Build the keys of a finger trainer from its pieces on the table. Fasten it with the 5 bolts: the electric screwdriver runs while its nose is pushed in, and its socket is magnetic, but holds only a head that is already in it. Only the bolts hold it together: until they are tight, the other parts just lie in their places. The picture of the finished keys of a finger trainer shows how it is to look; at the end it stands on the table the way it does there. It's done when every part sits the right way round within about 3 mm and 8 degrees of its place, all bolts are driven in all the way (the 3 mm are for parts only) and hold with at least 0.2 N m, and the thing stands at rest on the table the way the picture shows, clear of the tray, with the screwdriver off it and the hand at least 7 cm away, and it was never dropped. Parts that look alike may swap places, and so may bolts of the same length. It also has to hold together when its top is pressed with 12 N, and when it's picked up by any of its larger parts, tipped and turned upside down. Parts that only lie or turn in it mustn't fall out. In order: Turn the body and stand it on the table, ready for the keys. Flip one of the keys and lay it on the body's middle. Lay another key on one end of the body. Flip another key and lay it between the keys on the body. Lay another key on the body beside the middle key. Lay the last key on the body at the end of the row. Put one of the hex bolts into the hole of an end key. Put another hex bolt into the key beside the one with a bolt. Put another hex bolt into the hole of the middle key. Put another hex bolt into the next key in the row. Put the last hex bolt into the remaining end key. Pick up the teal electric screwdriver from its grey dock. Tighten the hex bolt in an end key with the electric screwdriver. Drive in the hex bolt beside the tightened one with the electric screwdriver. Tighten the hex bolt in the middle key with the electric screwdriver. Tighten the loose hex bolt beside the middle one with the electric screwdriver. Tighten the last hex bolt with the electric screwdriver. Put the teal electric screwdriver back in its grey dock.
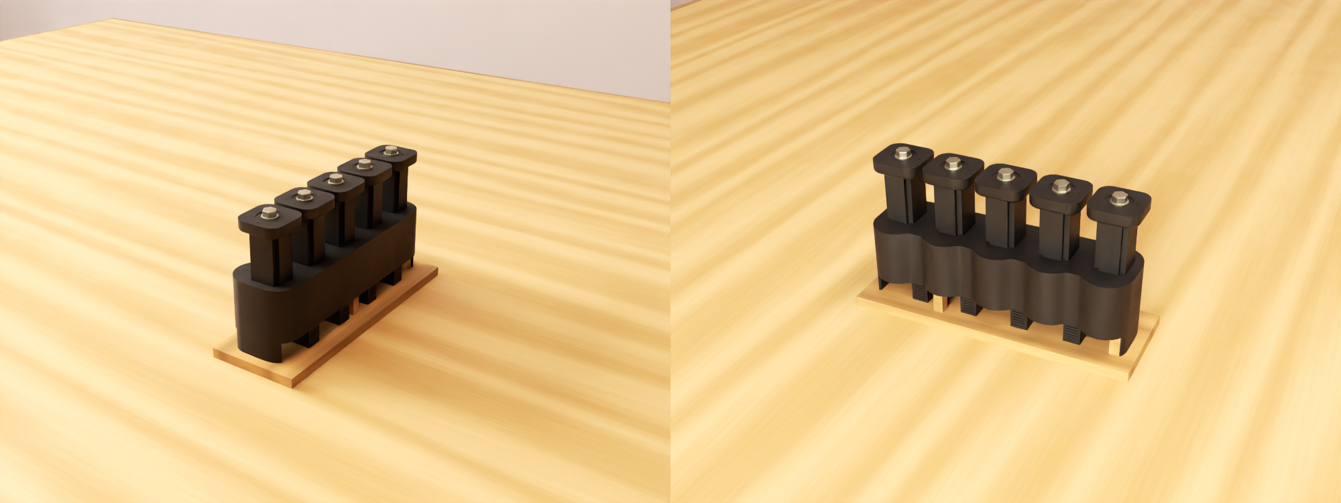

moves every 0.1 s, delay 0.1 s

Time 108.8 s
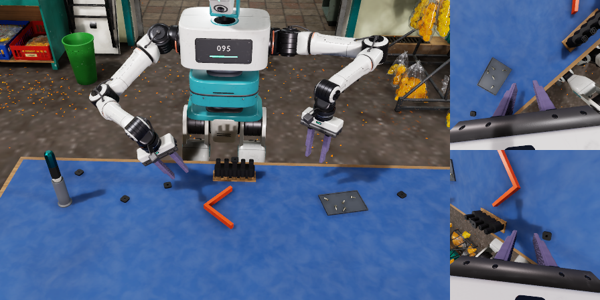C540 R459755524540589520414545476044e389708570 L581739529500600499417500556044e628664588

R488510500480457505500 L551498492500480499500e507502518
R488513500482456506500 L551500493500479500500
R489515500485456507500 L552502492500479500500
R490515500487456508500 L554505492500479499500
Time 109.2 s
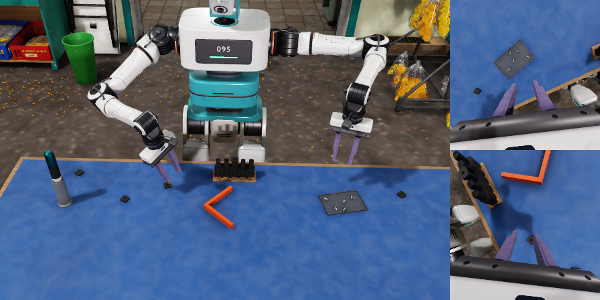C540 R454760524523597512449522417044e387707570 L605739526499600499404500527044e631667597

R490513500489456509500 L551511492500479499500
R490512500491458509500 L547518492500479499500
R493510500494468507500 L544525491500480499500
R495507500496480505500 L543530491500480499500
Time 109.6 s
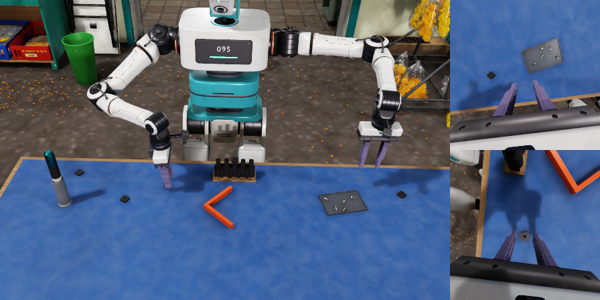C540 R449766524505600503511502401044e388705569 L627744524499600500400499495044e632669598

R497503500498490503500 L543534492499479499500
L543536492499479499500e493504481
L541534492499480499500
L537530492499482498500
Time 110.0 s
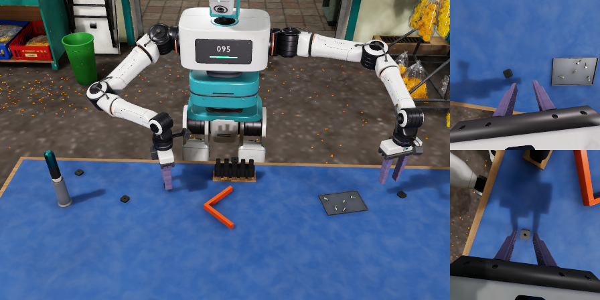C540 R448768524500600500530500405044e388704569 L647758521499600500407499463044e630671591

L527523494499486499500
L516515496499491499500
L507507497
L502502498500499499500
